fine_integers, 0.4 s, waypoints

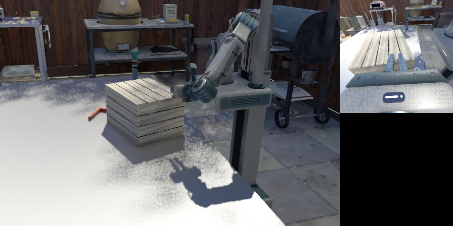R 411 305 229, 16 -95 -27, -99 -17 1, 11. Base. Camera 855 1555 662, -30 -88 -37, -95 31 2
41090,30487,22909,15559,-12992,11662,1114,0,0,0

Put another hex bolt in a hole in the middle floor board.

39989,15624,23986,19367,-12433,8820,1114,6,0,-2
